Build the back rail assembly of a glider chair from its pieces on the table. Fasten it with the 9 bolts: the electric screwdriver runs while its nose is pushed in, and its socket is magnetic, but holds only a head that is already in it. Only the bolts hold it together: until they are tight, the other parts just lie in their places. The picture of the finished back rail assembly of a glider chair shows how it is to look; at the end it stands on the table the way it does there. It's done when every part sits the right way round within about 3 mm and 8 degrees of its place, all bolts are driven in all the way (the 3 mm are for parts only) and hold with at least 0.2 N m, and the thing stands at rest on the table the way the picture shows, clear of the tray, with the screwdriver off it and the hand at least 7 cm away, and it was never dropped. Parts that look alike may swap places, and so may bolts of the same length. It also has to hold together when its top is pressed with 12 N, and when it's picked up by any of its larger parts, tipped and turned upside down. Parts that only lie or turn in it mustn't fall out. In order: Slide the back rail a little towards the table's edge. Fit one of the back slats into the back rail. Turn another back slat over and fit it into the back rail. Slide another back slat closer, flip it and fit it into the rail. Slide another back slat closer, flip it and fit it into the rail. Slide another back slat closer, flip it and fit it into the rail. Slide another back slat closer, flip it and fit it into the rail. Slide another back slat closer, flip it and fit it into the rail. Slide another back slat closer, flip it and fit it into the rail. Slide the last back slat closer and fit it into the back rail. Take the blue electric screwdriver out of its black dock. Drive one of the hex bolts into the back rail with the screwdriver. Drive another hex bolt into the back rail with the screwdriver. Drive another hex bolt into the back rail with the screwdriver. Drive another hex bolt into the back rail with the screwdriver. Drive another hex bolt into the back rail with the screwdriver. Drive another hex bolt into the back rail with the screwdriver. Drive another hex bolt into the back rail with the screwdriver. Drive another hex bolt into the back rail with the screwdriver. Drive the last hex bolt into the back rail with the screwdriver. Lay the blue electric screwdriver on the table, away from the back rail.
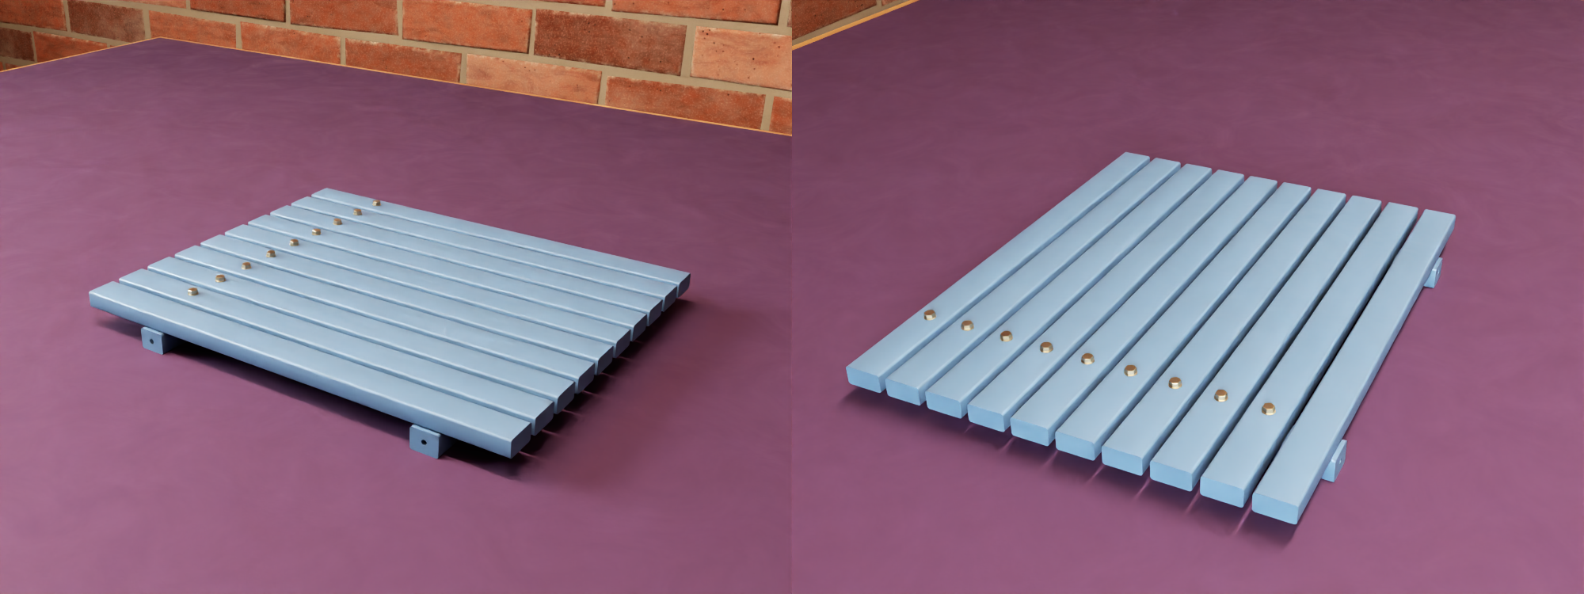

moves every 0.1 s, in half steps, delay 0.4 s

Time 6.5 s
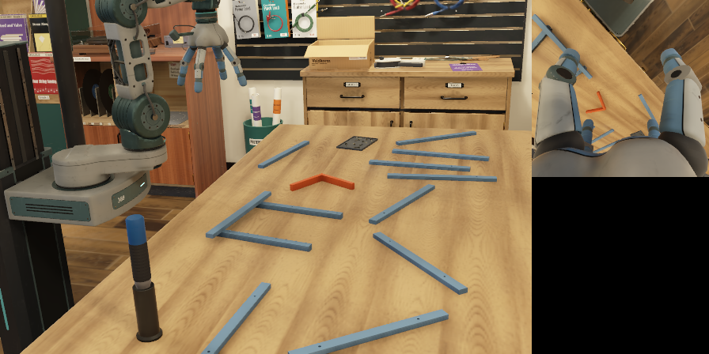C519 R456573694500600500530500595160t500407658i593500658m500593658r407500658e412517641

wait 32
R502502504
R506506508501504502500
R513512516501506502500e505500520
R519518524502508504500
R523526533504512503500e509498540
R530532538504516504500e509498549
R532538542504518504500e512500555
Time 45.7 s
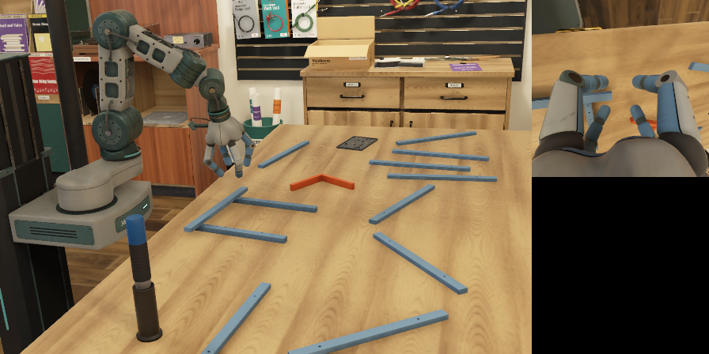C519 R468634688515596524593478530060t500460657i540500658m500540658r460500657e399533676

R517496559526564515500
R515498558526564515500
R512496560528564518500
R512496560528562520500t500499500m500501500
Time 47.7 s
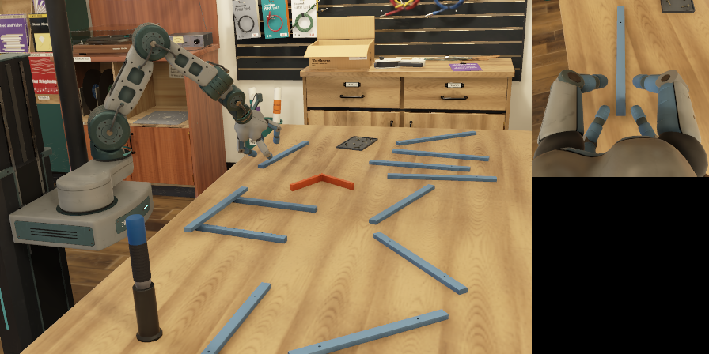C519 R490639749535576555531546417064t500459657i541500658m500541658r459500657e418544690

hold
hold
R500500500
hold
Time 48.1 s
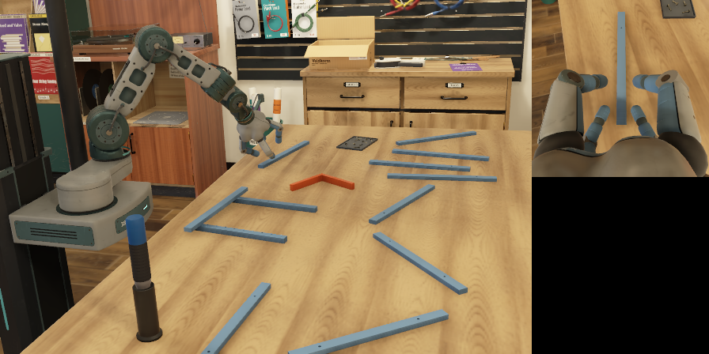C519 R492639752536575556531547417064t500459657i541500658m500541658r459500657e420545692

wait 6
R499508496
R497518492
R499522492
R501520494
R500518498
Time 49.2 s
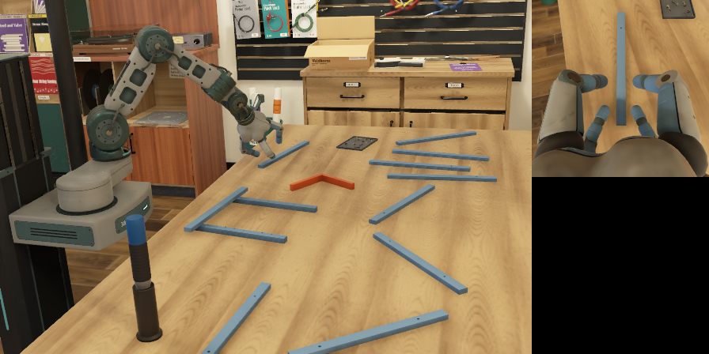C519 R492640752536575556532547417064t500459657i541500658m500541658r459500657e420546692

R498518498t500504500i495500500m500495500r505500500
R498514498
R497510494t500508500i491500500m500490500r509500500
R495508493t500509500i494500500m500495500r505500500
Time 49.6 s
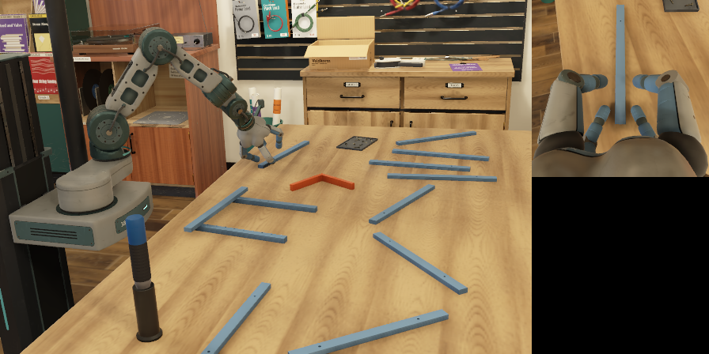C519 R492644751536575556532547417064t500459657i541500658m500541658r459500657e422547692

R495510493t500508500i491500500m500491500r509500500
R497510496t500511500i488500500m500488500r512500500
R497512494t500503500i497500499m500497500r503500500
Rt500504499i494500497m500495498r504500498
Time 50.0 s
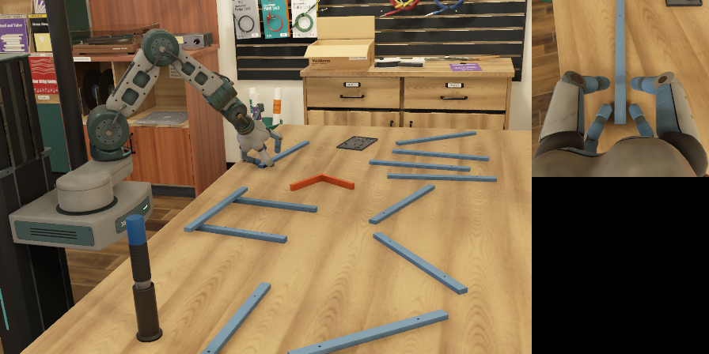C519 R491647750536575556532547417051t500465657i535500658m500534658r466500657e423548692

Rt500504498i492500496m500493496r507500496
Rt500506498i490500496m500490496r509500496
Rt500504498m500491496
hold
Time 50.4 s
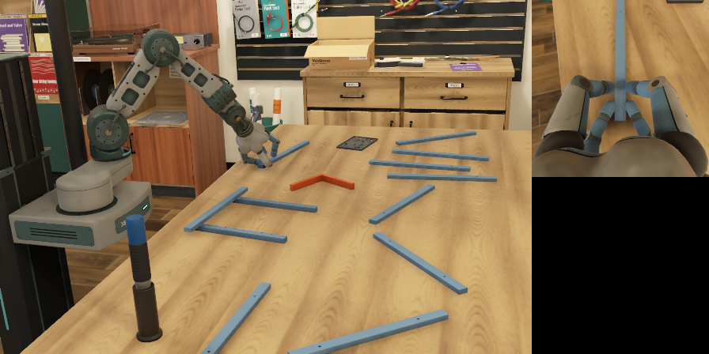C519 R491648749536574556532547418033t500474657i526500657m500526657r474500657e424548692

hold
R497504496t500507496i490500494m500481491r518500491
R491504489t500515492i479500486m500470482r530500483
R486502480t500515491i478500485m500468480r532500480
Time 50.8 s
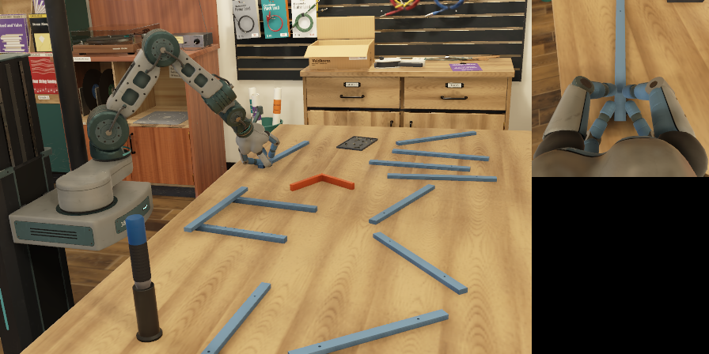C519 R491648749536574556532547418026t500479655i517500653m500524656r475500656e424548692

R483502474500502500500t500509495i485500490m500468480
R482502467498504502500i490500493
R477502461
R472502452498502502500
R467502445498504502500i490500494
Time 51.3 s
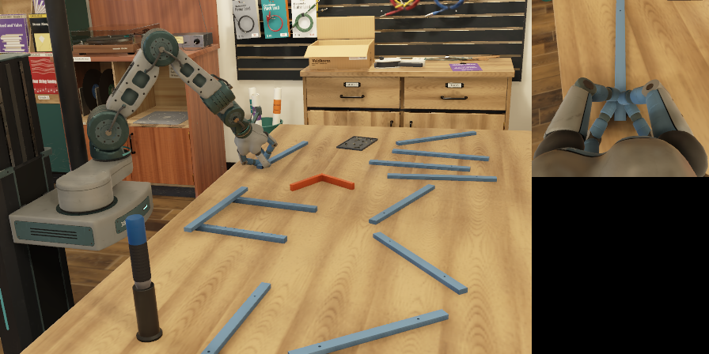C519 R489649747536574556532547418016t500488650i505500646m500523655r477500655e423548691

R465502443498504502500
R465502445498504502500
R470502450
R475504458498502502500t500509495i488500492m500466479r533500480
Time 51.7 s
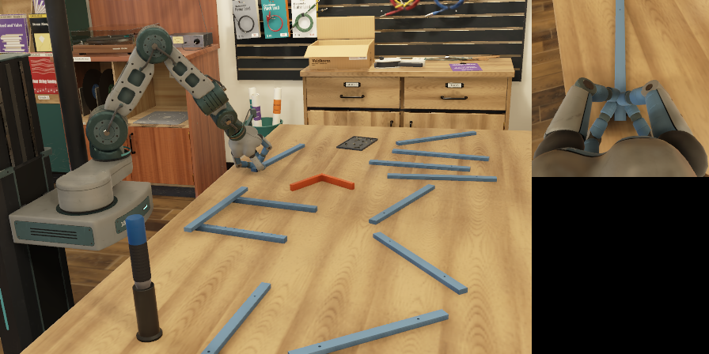C519 R485649739537575555530546417016t500488650i505500646m500523655r477500655e420545687

R480504465498502502500
R483504472
R485504476500502502500t500510495i488500492r533500480e487500492
R488504480
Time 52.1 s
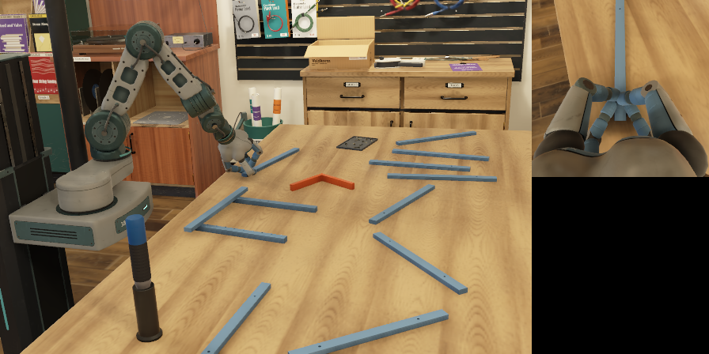C519 R478649729538576553527546415016t500488650i504500647m500523655r477500655e415541682

R492504487
R495504491498500502500t500510495m500467480
R497504494t500507497i492500495m500473484r528500484e490504501
R499500496t500498502i504500503m500486494r515500494
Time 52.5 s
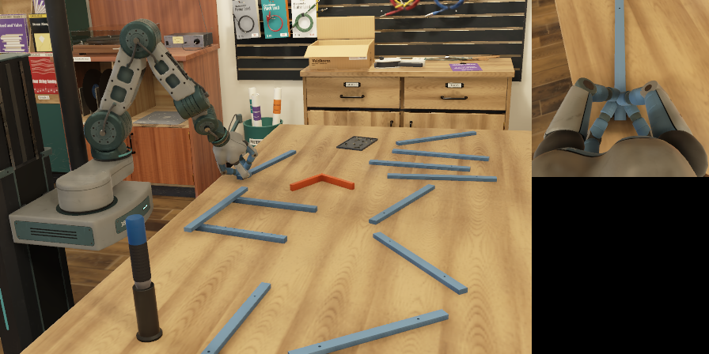C519 R475648723538576553526546415015t500488650i504500647m500522655r478500655e413540680

R500496498t500482506i524500509m500508501r493500501
R502494500t500482505i525500509m500510502r491500502
R503492504t500479504i528500507m500519502r482500502
R503488504t500491501i514500503m500513502
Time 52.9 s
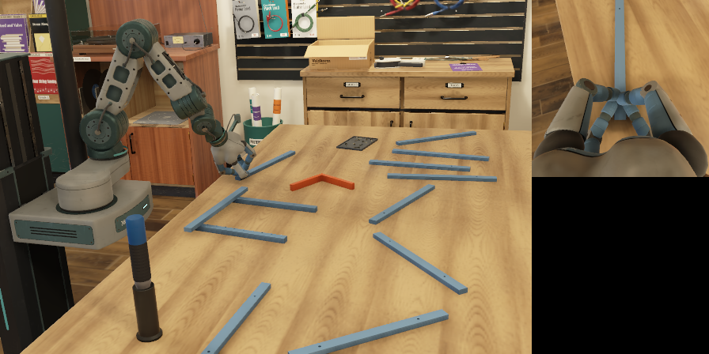C519 R474648722539576552526545415013t500488651i504500647m500520655r479500655e411540679

R503480504t500492501i511500501m500510501r488500501
R502472502r495500500
R500472502r499500500
R502472502i502500500
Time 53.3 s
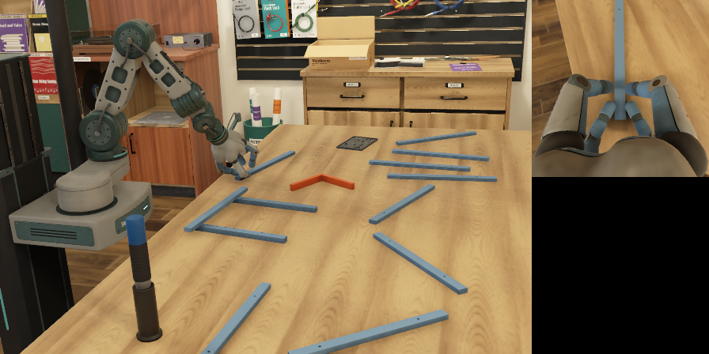C519 R474647722538577552525545414040t500470657i527500656m500529657r472500657e409540680

R507474509496500503500
R514474520491500509500
R522482533484500512500
R531492540480500516500
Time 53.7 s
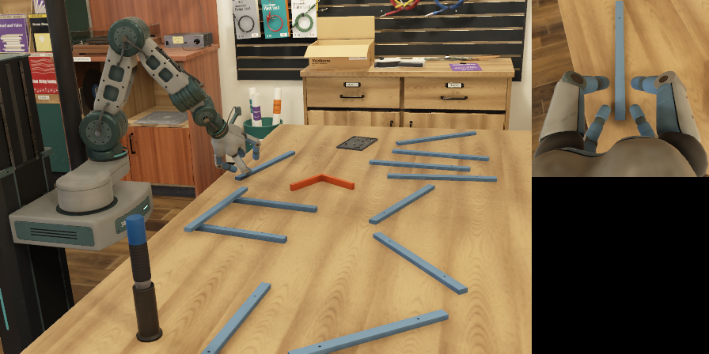C519 R474642722538577552525545414057t500462658i537500657m500538658r461500657e405538680

R536498549476500517500
R539500553473500519500
R541500558473500519500
R543502556473500519500
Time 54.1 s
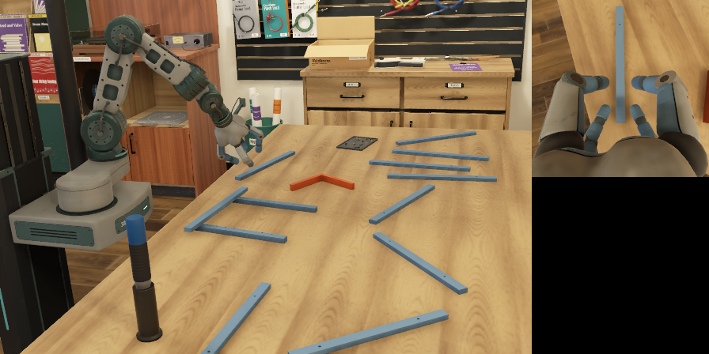C519 R477637726534582546523541412058t500462658i538500657m500539658r461500657e403537683

R541502556473500519500
R539504553474500517500
R536504547476500515500
R531504540480500514500
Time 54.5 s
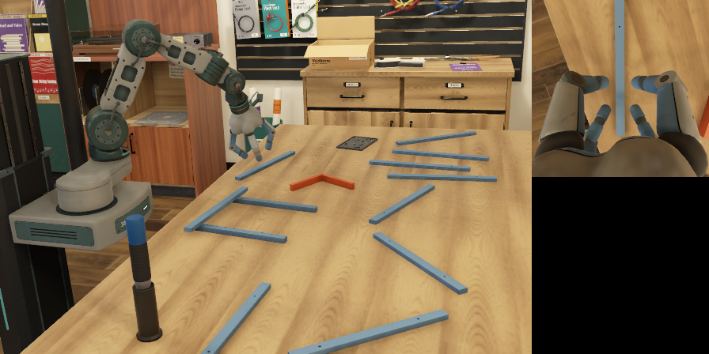C519 R485637736522593530519526405058t500462658i538500657m500539658r461500657e413542691

R526502534485500510500
R520502529489500509500
R513504522491500507500
R510508513493500505500
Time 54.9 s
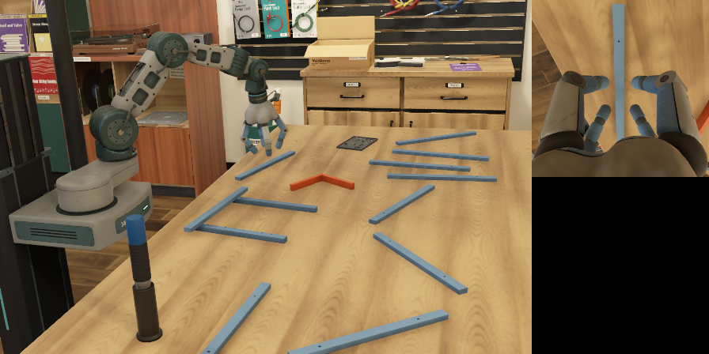C519 R492638747509599511516510402058t500462658i538500657m500539658r461500657e429552702

R507510509
R503510504
R502508500500500500500
R500506498
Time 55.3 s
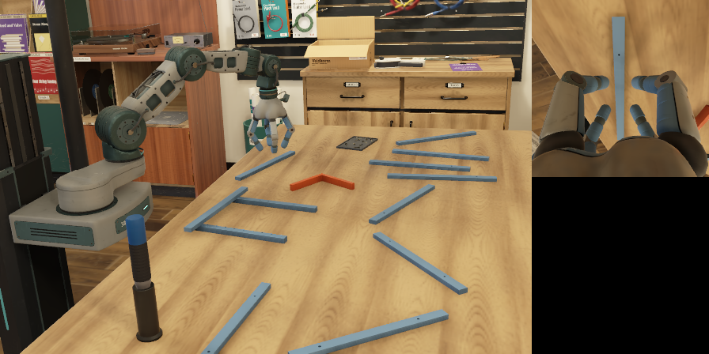C519 R496639753501600501515501401058t500462658i538500657m500539658r461500657e438563709

hold
R500502500
hold
hold
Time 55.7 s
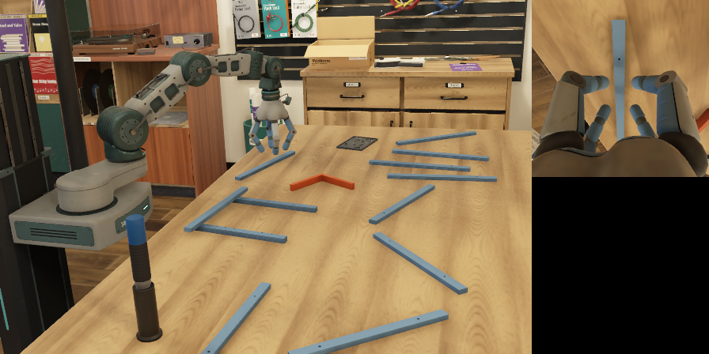C519 R497641754500600500515500401058t500462658i538500657m500539658r461500657e440567711

hold
hold
hold
hold
